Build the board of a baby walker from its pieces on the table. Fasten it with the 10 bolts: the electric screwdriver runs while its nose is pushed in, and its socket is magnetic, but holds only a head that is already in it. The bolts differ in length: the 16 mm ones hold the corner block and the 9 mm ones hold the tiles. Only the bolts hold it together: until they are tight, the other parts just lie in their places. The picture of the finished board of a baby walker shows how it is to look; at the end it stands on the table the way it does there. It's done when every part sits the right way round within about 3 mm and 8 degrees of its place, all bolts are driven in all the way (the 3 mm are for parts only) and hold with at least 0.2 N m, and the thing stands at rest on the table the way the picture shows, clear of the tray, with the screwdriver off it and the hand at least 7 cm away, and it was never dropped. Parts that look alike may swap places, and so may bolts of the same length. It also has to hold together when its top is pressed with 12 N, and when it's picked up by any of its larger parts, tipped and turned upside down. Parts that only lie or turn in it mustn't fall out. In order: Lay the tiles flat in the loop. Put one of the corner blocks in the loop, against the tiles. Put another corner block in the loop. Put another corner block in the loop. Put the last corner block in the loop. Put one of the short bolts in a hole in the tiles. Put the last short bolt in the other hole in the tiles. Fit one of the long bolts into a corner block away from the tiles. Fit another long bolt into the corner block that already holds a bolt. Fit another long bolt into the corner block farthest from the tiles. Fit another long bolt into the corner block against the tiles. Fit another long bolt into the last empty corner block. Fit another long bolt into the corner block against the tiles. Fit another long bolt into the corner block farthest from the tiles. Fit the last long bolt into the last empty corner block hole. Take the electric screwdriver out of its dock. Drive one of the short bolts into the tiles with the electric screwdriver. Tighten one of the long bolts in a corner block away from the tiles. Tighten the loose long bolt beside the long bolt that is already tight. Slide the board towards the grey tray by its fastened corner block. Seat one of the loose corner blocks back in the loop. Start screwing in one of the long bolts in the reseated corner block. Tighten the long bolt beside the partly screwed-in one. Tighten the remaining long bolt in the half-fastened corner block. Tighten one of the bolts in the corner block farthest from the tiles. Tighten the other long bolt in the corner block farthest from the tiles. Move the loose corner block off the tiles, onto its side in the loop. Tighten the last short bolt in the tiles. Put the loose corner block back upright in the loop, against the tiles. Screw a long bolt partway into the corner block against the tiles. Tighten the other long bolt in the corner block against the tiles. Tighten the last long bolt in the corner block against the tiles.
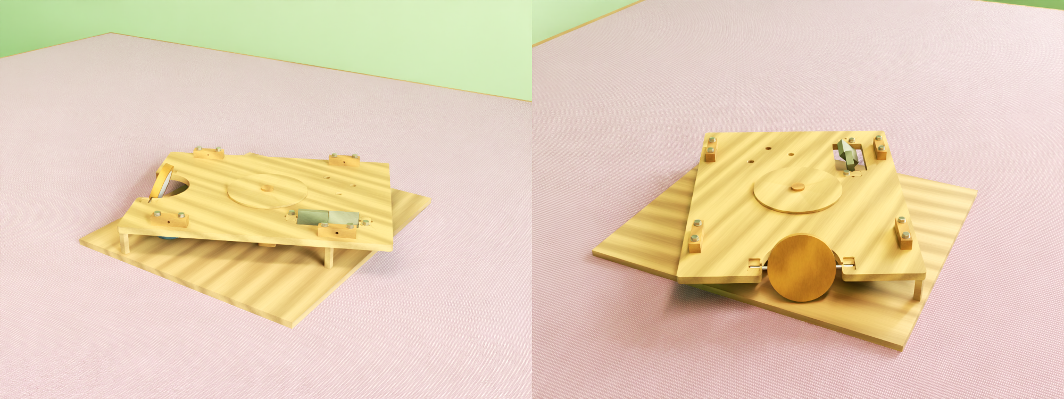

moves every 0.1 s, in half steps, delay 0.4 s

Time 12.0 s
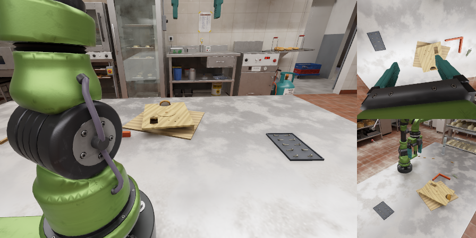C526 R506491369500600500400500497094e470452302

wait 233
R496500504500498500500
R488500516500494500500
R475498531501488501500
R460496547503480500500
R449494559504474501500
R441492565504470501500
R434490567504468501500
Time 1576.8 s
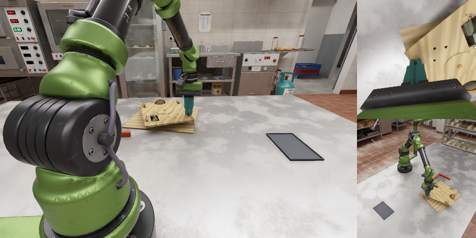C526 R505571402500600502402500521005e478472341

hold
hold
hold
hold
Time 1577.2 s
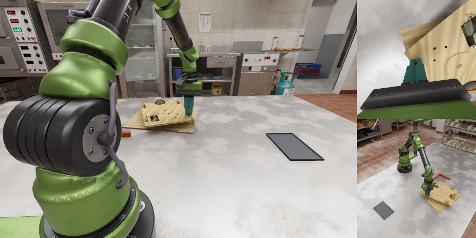C526 R505571402500600501402500521005e478472341

hold
hold
hold
hold
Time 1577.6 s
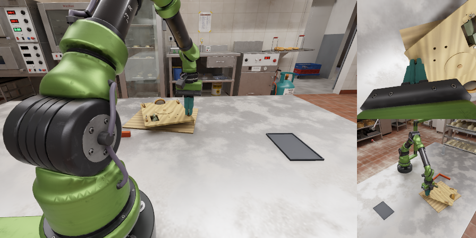C526 R505571402500600501402500521005e478472341

hold
hold
hold
hold
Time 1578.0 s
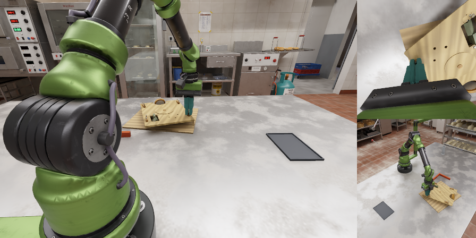C526 R505571402500600501402500521005e478472341

hold
hold
hold
hold
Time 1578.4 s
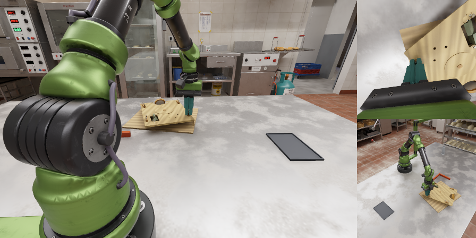C526 R505571402500600501402500521005e478472341

hold
hold
hold
hold
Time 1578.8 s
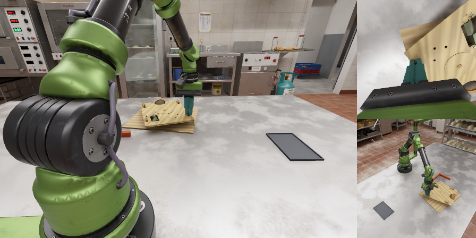C526 R505571402500600501402500521005e478472341

hold
hold
hold
hold
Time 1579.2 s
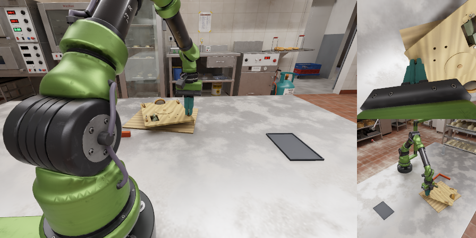C526 R505571402500600501402500521005e478472341

hold
hold
hold
hold
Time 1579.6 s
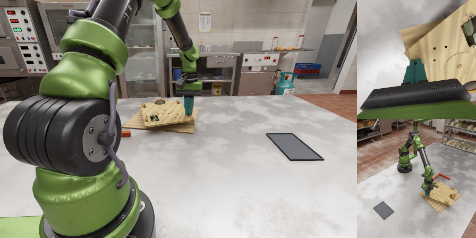C526 R505571402500600501402500521005e478472341

hold
hold
hold
R500520494
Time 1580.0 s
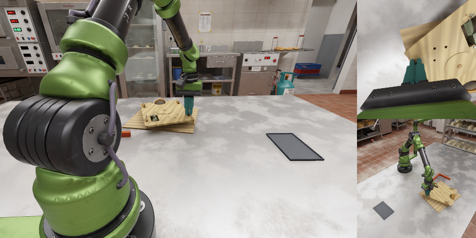C526 R505571402500600501402500521005e478472341

R500514497
R500510497
R500506497
R499502499
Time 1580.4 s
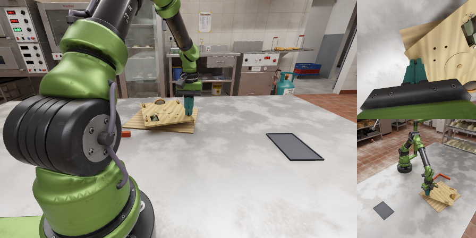C526 R505571402500600501402500521005e478472341

R499500499
hold
R500498500
hold
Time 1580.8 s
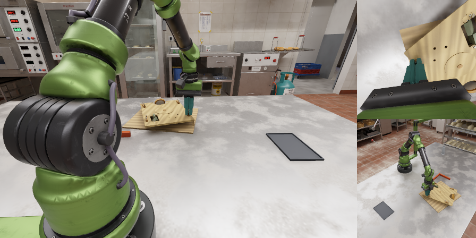C526 R505571402500600501402500521005e478472341

hold
hold
hold
hold
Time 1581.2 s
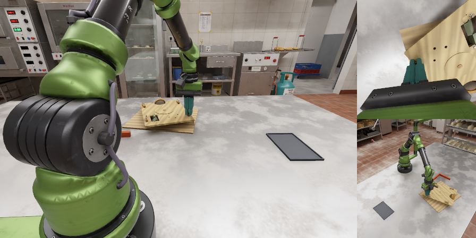C526 R505571402500600501402500521005e478472341

hold
hold
R500498500500500500514
R499498499500500500506
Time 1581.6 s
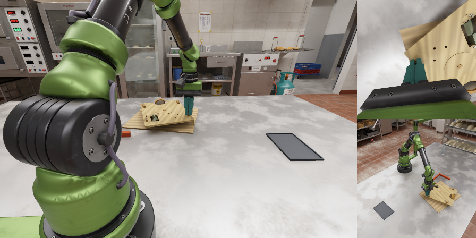C526 R505571402500600501402500521005e478472341

hold
hold
R500502500
hold
